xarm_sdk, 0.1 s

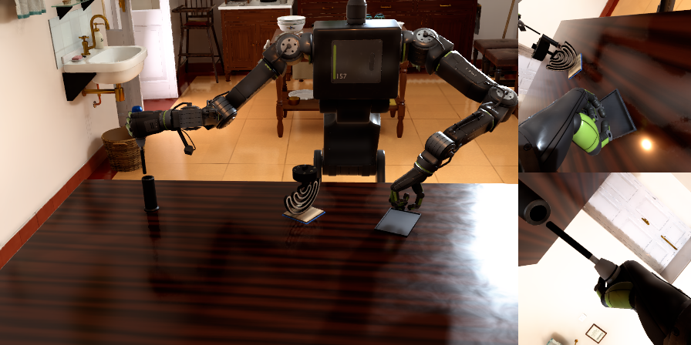R 354 -696 267, -73 -68 -8, 69 -71 -13, 0, tips 35 63 103, 20 37 68, 6 35 69, -9 32 64, -22 31 61. L 445 140 27, 21 9 -97, 26 95 14, 0, tips 17 -36 106, 19 -58 108, 6 -44 74, -10 -40 66, -22 -39 59. Base. Camera 1986 -103 828, -91 -11 -40, -11 99 -4
right.set_servo_cartesian([354.2, -695.9, 267.1, -121.5, 81.3, 102.1])
right.set_gripper_position(0)
right.move_thumb(34.9, 63.5, 102.5)
right.move_index(19.8, 36.9, 68.5)
right.move_middle(5.6, 35.2, 68.8)
right.move_ring(-9.1, 31.5, 64.1)
right.move_little(-21.6, 30.7, 61.2)
left.set_servo_cartesian([444.6, 140.2, 26.8, 171.6, 10.1, 163.2])
left.set_gripper_position(0)
left.move_thumb(17.2, -36.4, 106.2)
left.move_index(18.7, -57.8, 108.0)
left.move_middle(6.4, -43.6, 74.4)
left.move_ring(-9.9, -40.0, 65.7)
left.move_little(-21.5, -39.4, 59.1)
base.move(0.0, 0.0, 0.0)

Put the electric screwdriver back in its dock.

right.set_servo_cartesian([354.6, -691.6, 262.3, -125.9, 81.1, 97.7])
right.move_thumb(34.1, 65.0, 101.9)
right.move_index(20.7, 43.9, 56.5)
right.move_middle(5.5, 47.0, 59.5)
right.move_ring(-10.7, 41.5, 55.1)
right.move_little(-21.5, 38.8, 48.3)
left.set_servo_cartesian([444.6, 140.2, 26.8, 171.7, 10.2, 163.2])
left.set_gripper_position(4)
left.move_thumb(17.3, -36.5, 106.2)
left.move_index(18.5, -57.3, 107.5)
left.move_middle(6.4, -43.7, 74.5)
left.move_ring(-9.9, -39.9, 65.7)
left.move_little(-21.4, -39.4, 59.1)
